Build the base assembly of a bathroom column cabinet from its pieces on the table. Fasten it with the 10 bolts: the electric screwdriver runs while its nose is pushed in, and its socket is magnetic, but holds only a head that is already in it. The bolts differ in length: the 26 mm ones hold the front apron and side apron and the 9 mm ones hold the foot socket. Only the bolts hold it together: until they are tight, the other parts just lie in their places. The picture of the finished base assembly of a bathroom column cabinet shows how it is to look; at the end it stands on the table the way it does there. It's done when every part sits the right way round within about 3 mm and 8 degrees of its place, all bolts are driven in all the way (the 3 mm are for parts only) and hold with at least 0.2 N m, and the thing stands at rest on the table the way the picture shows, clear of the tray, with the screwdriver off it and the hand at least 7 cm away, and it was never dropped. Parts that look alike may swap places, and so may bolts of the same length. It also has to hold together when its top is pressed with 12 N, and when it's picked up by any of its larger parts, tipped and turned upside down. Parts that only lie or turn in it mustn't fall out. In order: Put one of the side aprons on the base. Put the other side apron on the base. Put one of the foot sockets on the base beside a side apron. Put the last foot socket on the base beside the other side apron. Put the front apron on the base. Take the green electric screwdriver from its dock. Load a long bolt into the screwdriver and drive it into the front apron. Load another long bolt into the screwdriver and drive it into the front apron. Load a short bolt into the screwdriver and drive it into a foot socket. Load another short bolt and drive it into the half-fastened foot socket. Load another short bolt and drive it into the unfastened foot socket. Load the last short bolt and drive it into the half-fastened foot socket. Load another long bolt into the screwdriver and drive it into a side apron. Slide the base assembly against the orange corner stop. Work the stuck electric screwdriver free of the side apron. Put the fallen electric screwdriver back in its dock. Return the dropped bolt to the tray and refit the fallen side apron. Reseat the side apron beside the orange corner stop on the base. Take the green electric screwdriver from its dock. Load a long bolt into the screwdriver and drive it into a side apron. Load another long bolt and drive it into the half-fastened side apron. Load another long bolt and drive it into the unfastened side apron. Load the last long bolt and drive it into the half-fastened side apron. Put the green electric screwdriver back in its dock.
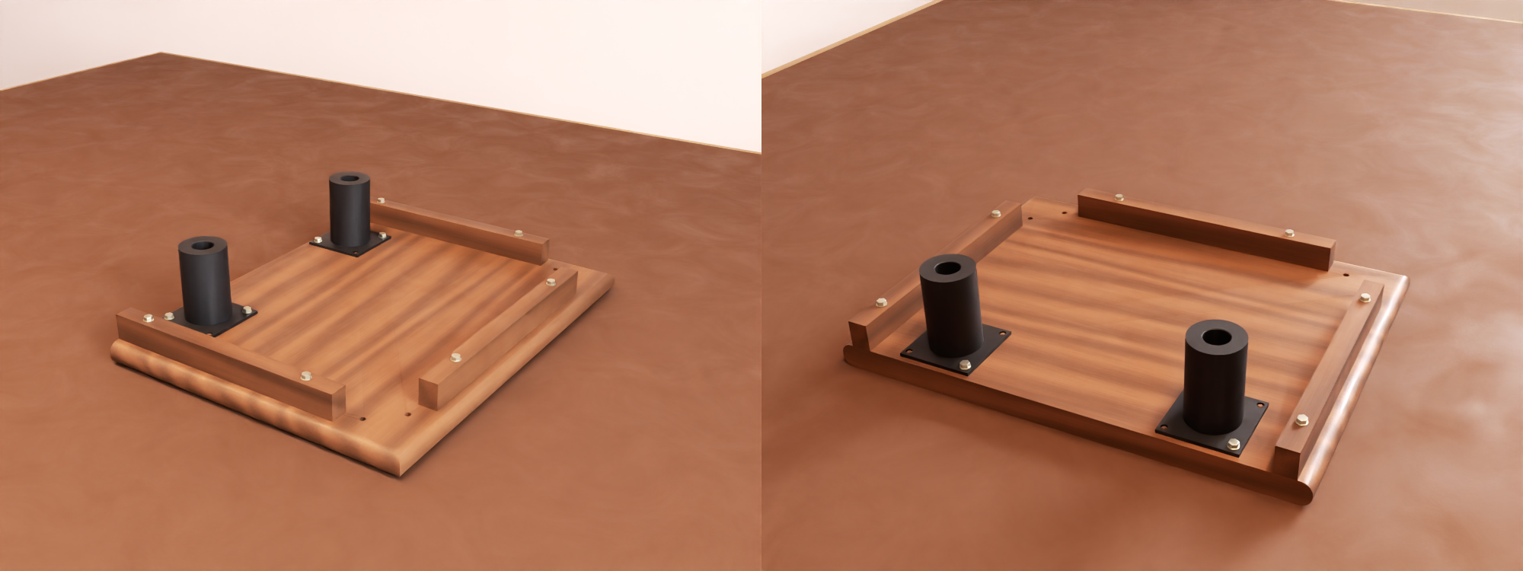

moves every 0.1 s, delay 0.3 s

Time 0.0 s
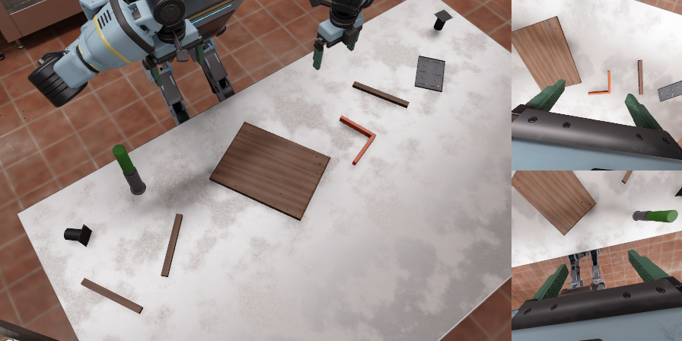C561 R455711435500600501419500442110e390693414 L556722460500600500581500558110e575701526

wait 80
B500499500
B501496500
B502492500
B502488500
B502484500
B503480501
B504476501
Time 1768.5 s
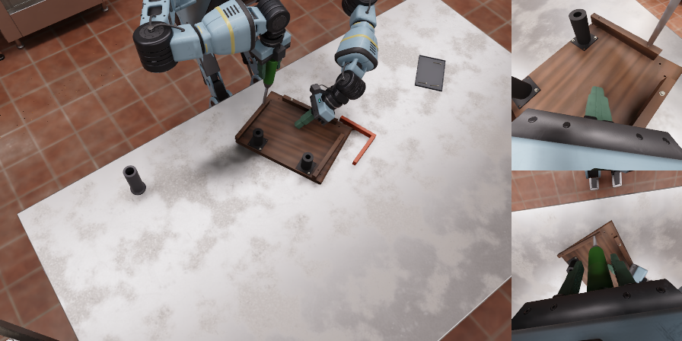C561 R513751473499600500575501566036e442698444 L537794453431569479495525597000e587739538

R501501500500486500500
R501501500500483500500
R500502500501482500500
R500502501501482500500
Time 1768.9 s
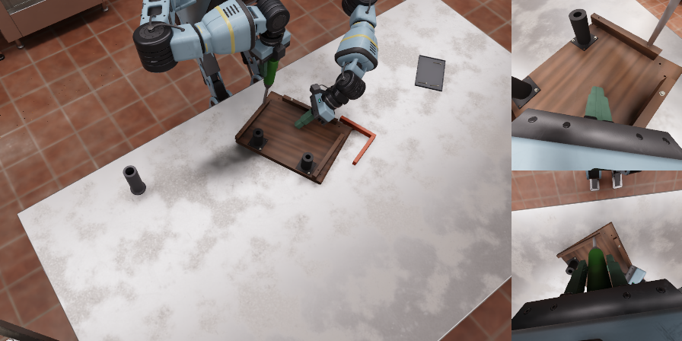C561 R513751473499600500570500572036e442698444 L537794453431569479495525597000e587739538

R500501501500482500500
R500500501500482500500
R500500501500482500500
R500501500500483500500
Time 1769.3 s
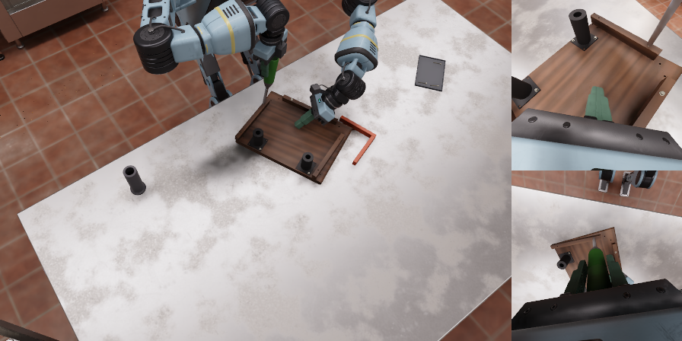C561 R513751474499600501548500588036e442700444 L537794453431569479495525597000e587739539

R500501500501483500500e499499500
R500501500501482500500
R500500500500482500500
R499500500500482500500
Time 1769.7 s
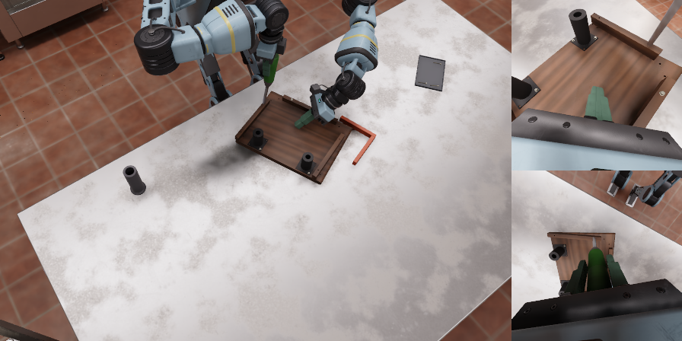C561 R512751475499600500522500598036e442700444 L537794453431569479495525597000e587739539

R499501500500482500500
R500501500500483500500
R500501500501483501500
R499501500501482501500
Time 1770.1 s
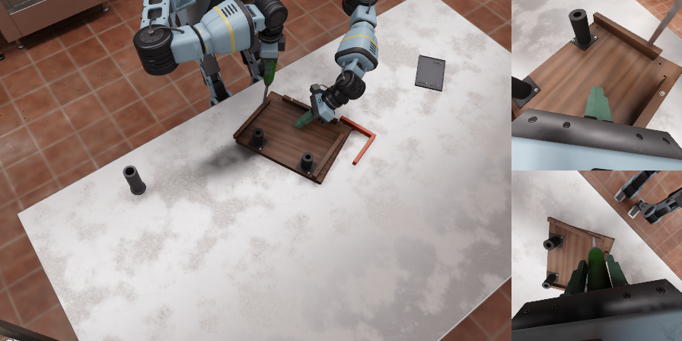C561 R511751476500600500494500600036e442701444 L537794453431569479495525597000e587739539

R499501500500482500500
R499501500500482500500e497499500
R498502500501482500500 Le496503500
R499502499501482500500e497501500
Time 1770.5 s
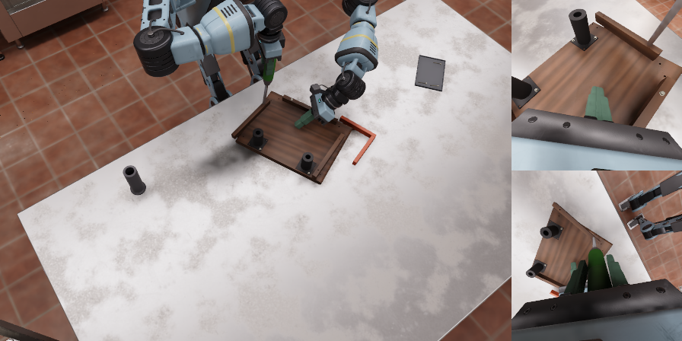C561 R511751476499600500467499594036e441702444 L537794453431569479495525597000e587739539

R498502500501483501500 Le499507500
R498500499500483500500e498499500
R497502499501482501500
R501502499501504500500 L500501499500500500500
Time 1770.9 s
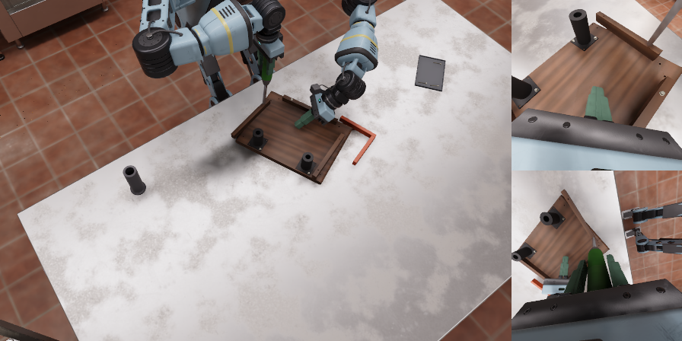C561 R510751476500600500442500582036e441702444 L537794453431569479495525597000e586738538

R502502500
hold
hold
hold
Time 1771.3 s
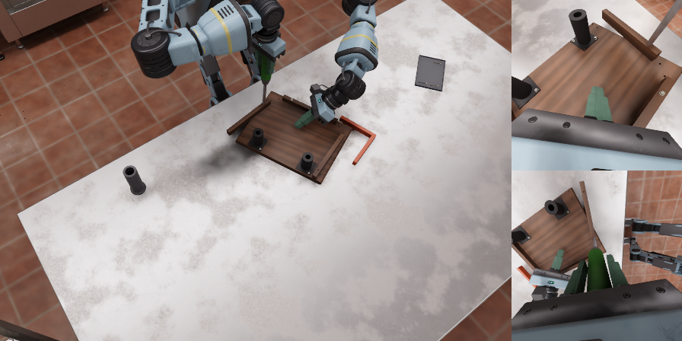C561 R510751476500600501436500577036e440702444 L537794453430568479495525597000e587739539

hold
hold
hold
L501502500
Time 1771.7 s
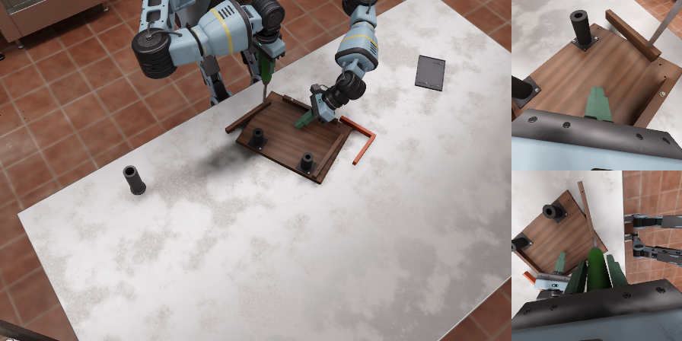C561 R510751476500600501437500578036e440702444 L537794453430569479495525597000e587738539

hold
hold
hold
hold
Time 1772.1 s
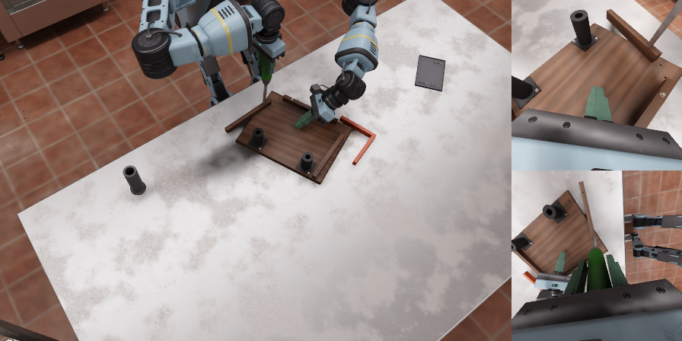C561 R510751476500600501437500578036e440702444 L536794453430569479495525597000e587738539

hold
hold
hold
hold
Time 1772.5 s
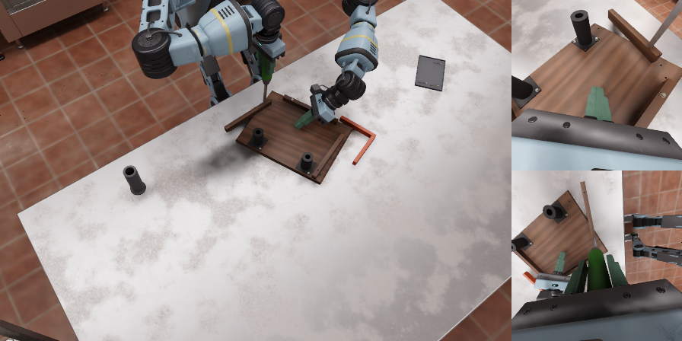C561 R510751476500600501437499578036e440702444 L537794453430569479495525597000e587738539

hold
hold
hold
hold
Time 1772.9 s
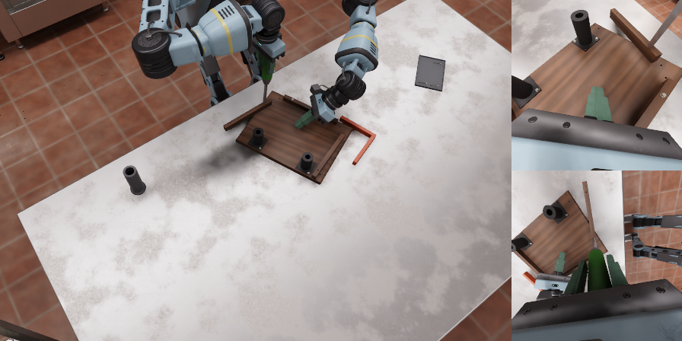C561 R510751476500600501437499578036e440702444 L537794453430569479495525597000e587738539

hold
hold
hold
hold
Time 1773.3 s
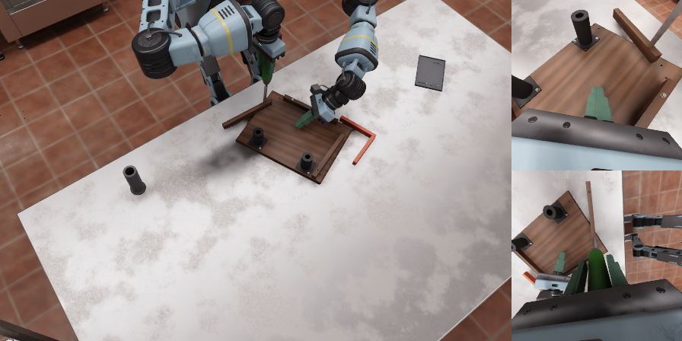C561 R510751476500600501437499578036e440702444 L537794453430569479495525597000e587738539

hold
hold
hold
hold
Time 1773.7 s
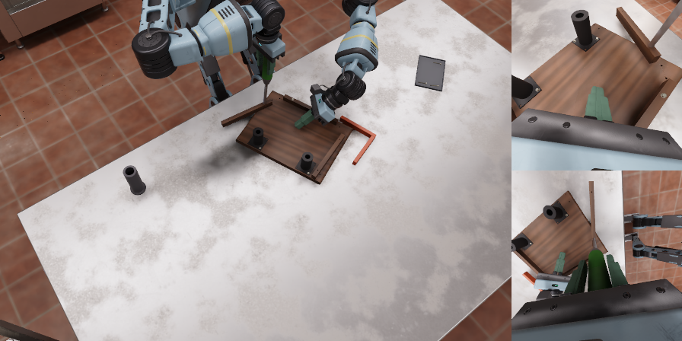C561 R510751476500600501437499578036e440702444 L537794453430569479495525597000e587738539

hold
L500503500
L500504499
L500506499
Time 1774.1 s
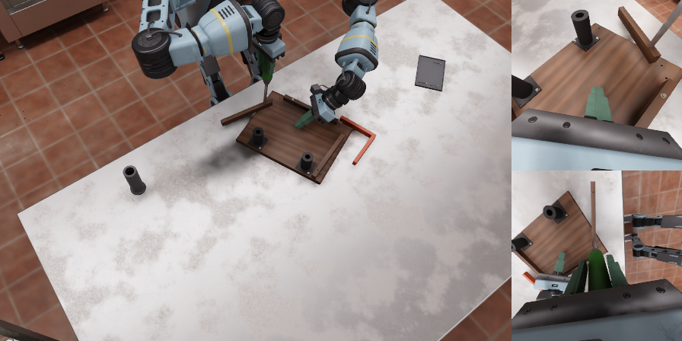C561 R510751476500600501437499578036e440702444 L537794453430569479495525597000e587738539

L500507499
L500508499
L500510499
hold
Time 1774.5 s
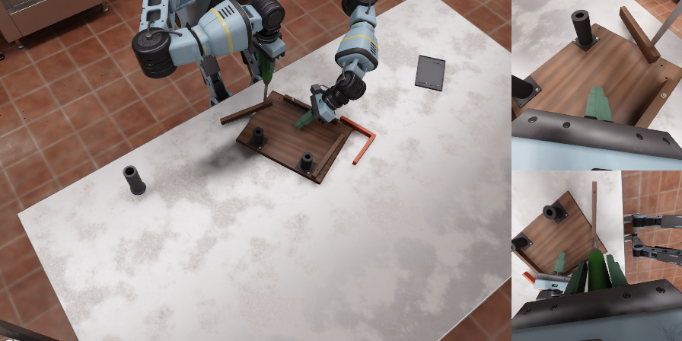C561 R510751476500600501437499578036e440702444 L537794453430568479495525597000e586739538

hold
hold
hold
hold
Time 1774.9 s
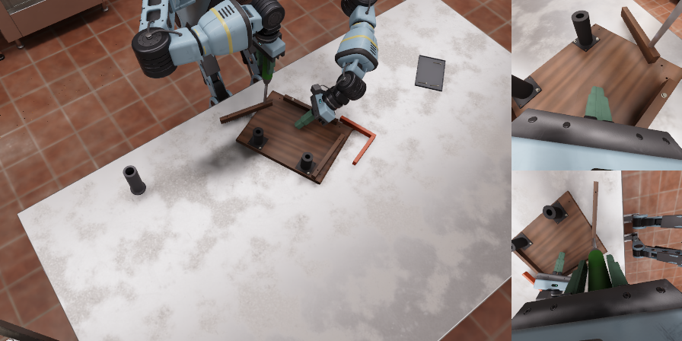C561 R510751476500600501437499578036e440702444 L537794453430568479495525597000e586739538

hold
hold
hold
hold
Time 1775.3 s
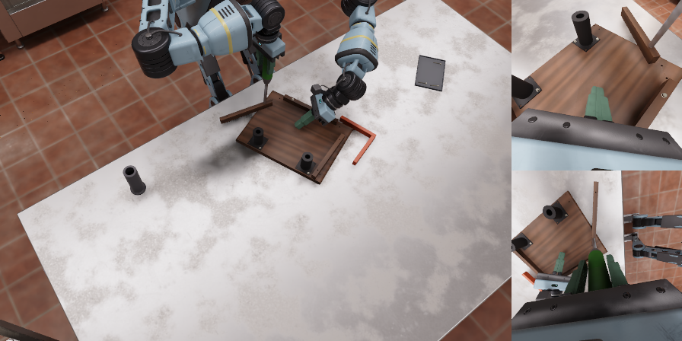C561 R510751476500600501437499578036e440702444 L537794453430568479495525597000e586739538

hold
hold
hold
hold
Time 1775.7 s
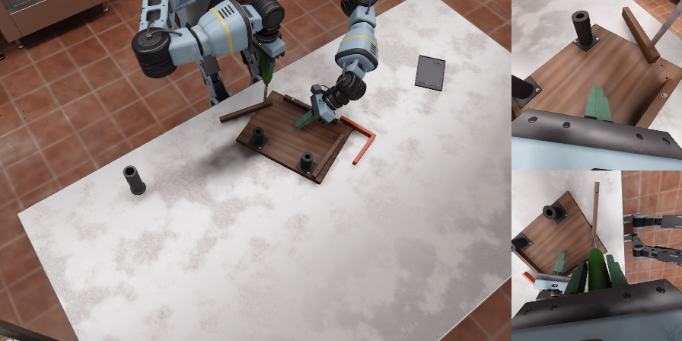C561 R510751476500600501437499578036e440702444 L537794453430568479495525597000e586739538

hold
hold
hold
hold
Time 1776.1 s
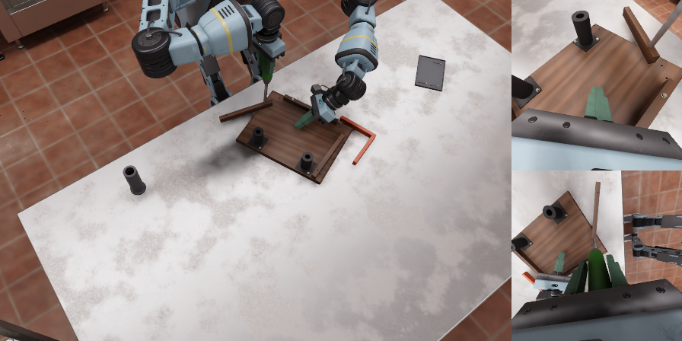C561 R510751476500600501437499578036e440702444 L537794453430568479495525597000e586739538

L500511500
L500512500
L500514500
L500515500
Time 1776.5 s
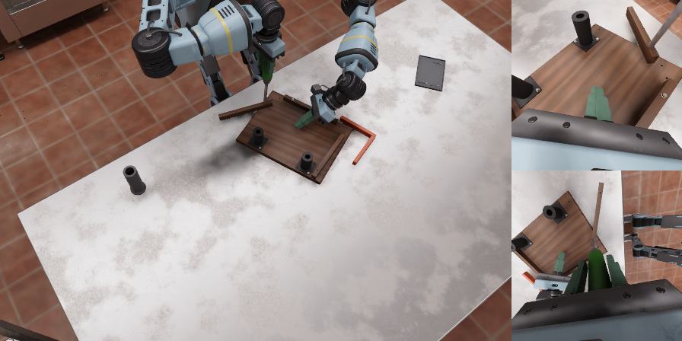C561 R510751476500600501437499578036e440702444 L537794453430568479495525597000e586739538

L500516500
hold
hold
hold
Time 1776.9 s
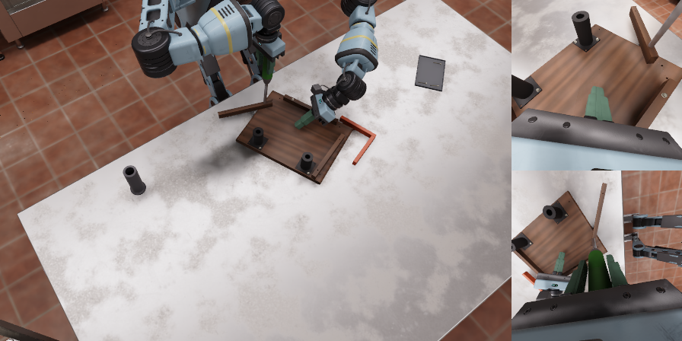C561 R510751476500600501437499578036e440702444 L537794453429567478495526597000e586739539

hold
hold
hold
hold
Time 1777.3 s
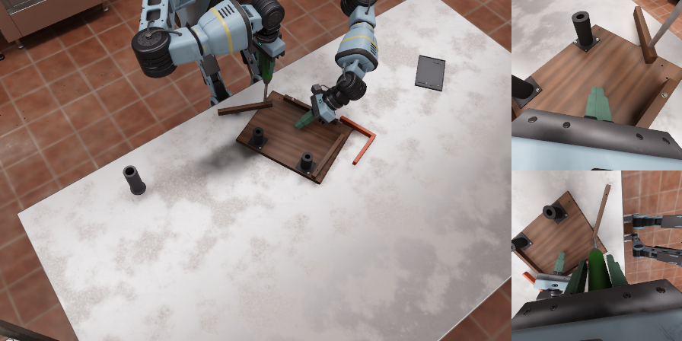C561 R510751476500600501437499578036e440702444 L537794453429567478495526597000e586739538

hold
hold
hold
hold
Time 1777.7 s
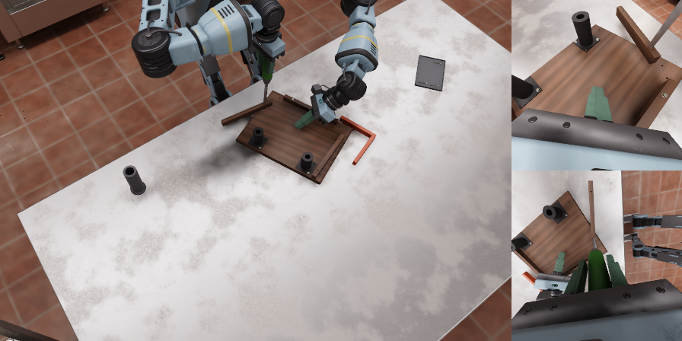C561 R510751476500600501437499578036e440702444 L537794453429567478495526597000e586739538

hold
hold
hold
hold
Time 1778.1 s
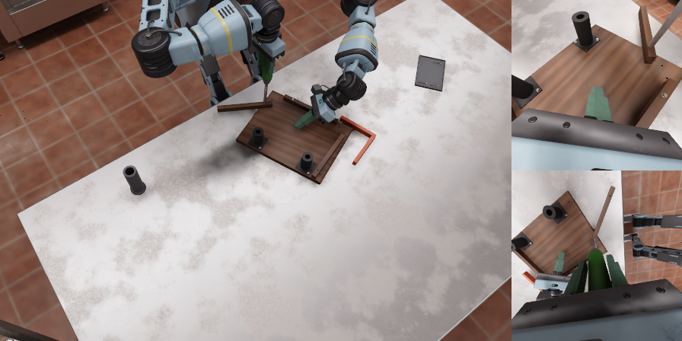C561 R510751476500600501437499578036e440702444 L537794453429567478495526597000e586739538

hold
hold
L500517501
hold
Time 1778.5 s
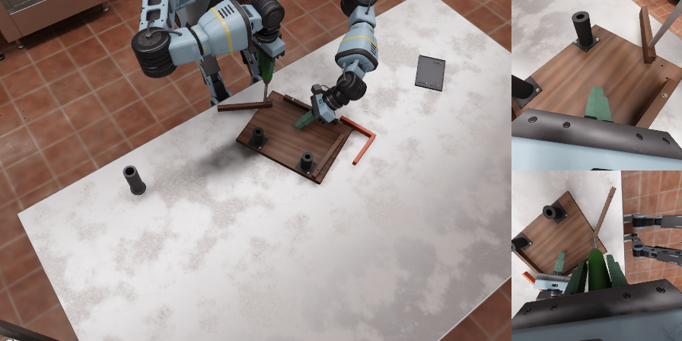C561 R510751476500600501437499578036e440702444 L537794453429567478495526597000e586739538

L500518501
hold
hold
hold
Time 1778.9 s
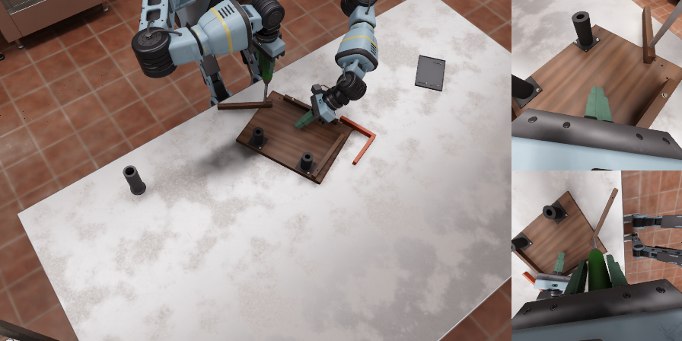C561 R510751476500600501437499578036e440702444 L537794453429567478495526596000e586739539

hold
hold
hold
hold
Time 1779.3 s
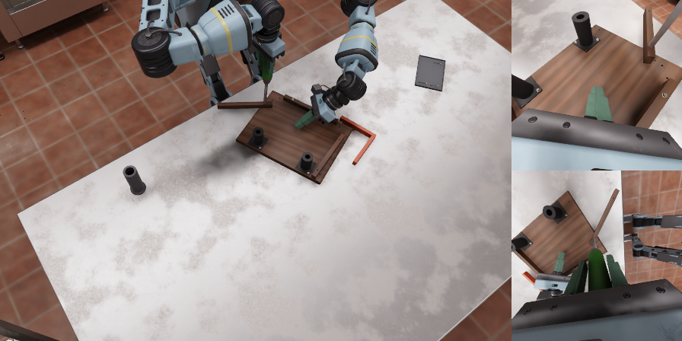C561 R510751476500600501437499578036e440702444 L537794453429567478495526596000e586740539

hold
hold
hold
hold
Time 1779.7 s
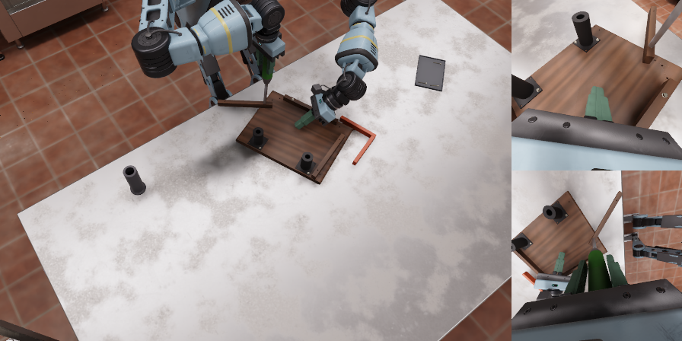C561 R510751476500600501437499578036e440702444 L537794453429567478495526596000e586740539

hold
hold
hold
hold
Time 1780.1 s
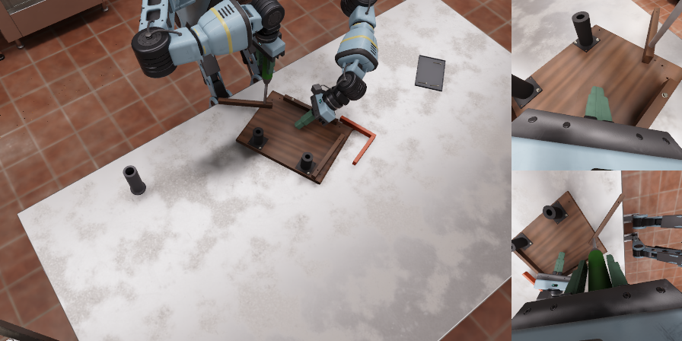C561 R510751476500600501437499578036e440702444 L537794453429567478495526596000e586740539

hold
hold
hold
hold
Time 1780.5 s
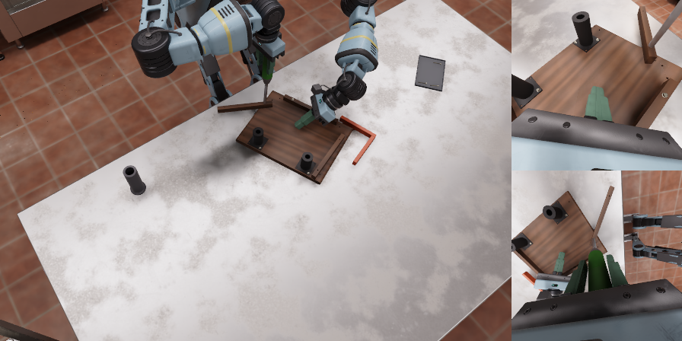C561 R510751476500600501437499578036e440702444 L537794453429567478495526596000e586740539

hold
hold
hold
hold
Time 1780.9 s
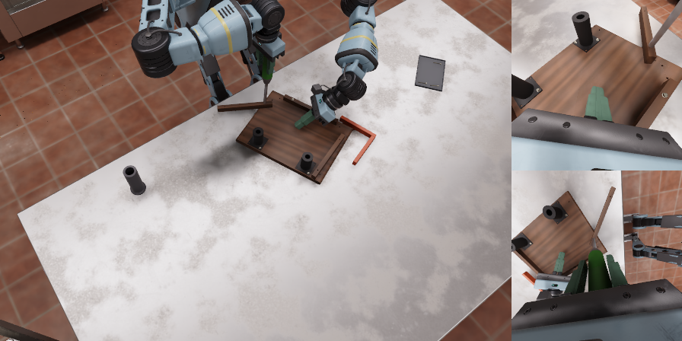C561 R510751476500600501437499578036e440702444 L537794453429567478495526596000e586740539

hold
hold
hold
hold
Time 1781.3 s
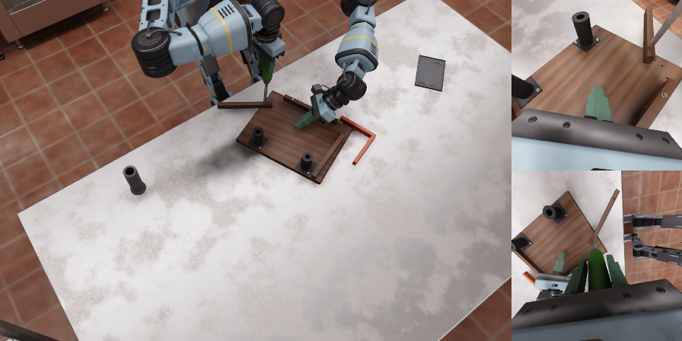C561 R510751476500600501437499578036e440702444 L537794453429567478495526596000e586740539

hold
hold
hold
hold
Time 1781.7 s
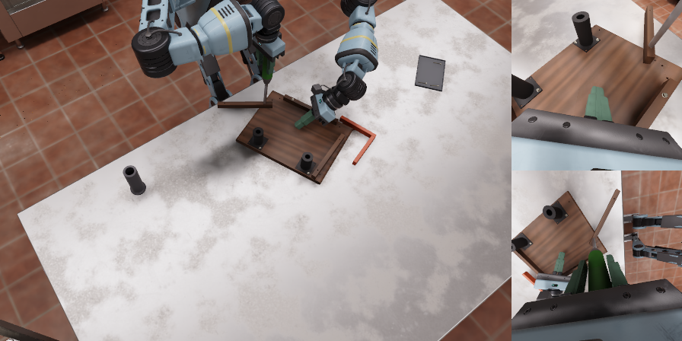C561 R510751476500600501437499578036e440702444 L537794453429567478495526596000e586740539

hold
hold
hold
hold
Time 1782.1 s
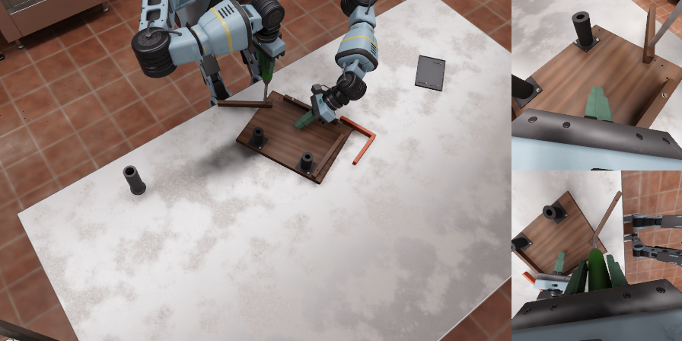C561 R510751476500600501437499578036e440702444 L537794453429567478495526596000e586740539

hold
hold
hold
hold
